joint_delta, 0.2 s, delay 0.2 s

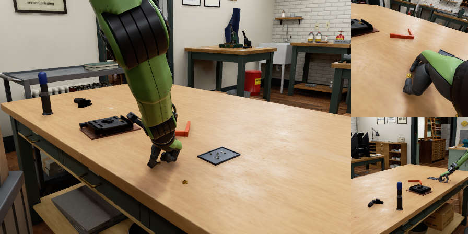R joints -15 22 61 -7 67, 337 -377 -2, 27 26 -93, 69 -72 0, 13, tips 18 27 106, 18 67 108, 7 44 74, -10 40 66. Torso joints 908. Base. Camera -464 -261 389, 94 -20 -29, -21 -98 -1

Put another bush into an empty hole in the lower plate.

R504499492505498501t500501500i500500500m500500500r500500500 B500500500
